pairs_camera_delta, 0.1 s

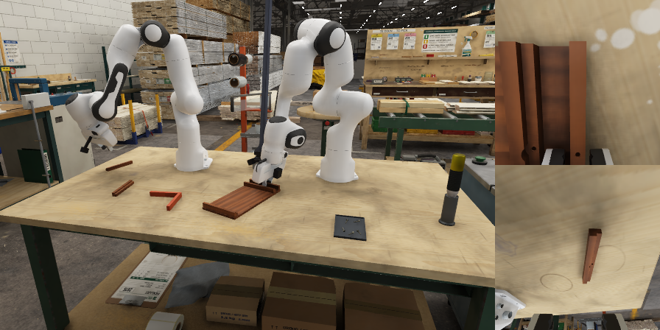R -683 -84 1619, 26 71 65, -84 -16 51, 40. L 83 76 1412, -13 90 41, 59 -26 77, 20. Camera 538, -2 -95 -31

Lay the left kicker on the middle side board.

R: position x=+0 y=+0 z=+0 | L: position x=+0 y=+1 z=+0 grip=+5
